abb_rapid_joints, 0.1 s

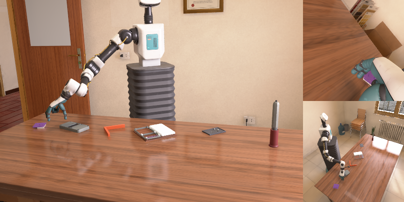R joints -2 51 71 14 -74 93, 304 -699 79, 0 -2 -100, -13 -99 2, 84, tips 15 -3 124, 24 96 126, 6 96 125, -10 40 66, -21 39 60. Torso joints 405. Base. Camera 2287 -632 653, -93 25 -25, 27 96 -4
MoveAbsJ [-2.1,51.3,71.3,14.0,-74.4,92.9], vmax, fine, tool0;
g_MoveTo 83.9;
Set_thumb [15.0,-2.9,124.1];
Set_index [23.9,96.2,125.5];
Set_middle [6.2,95.9,125.2];
Set_ring [-9.8,40.1,66.2];
Set_little [-21.3,39.1,59.5];
Set_torso [405.0];
Set_base [0.0,0.0,0.0];

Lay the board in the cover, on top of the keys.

MoveAbsJ [-2.1,51.2,71.3,14.0,-74.4,92.9], vmax, fine, tool0;
g_MoveTo 83.8;
Set_thumb [15.1,-2.8,124.2];
Set_middle [6.2,96.1,125.2];
Set_ring [-9.9,40.5,65.3];
Set_little [-21.2,39.1,59.7];
Set_base [-23.5,-24.2,-0.9];
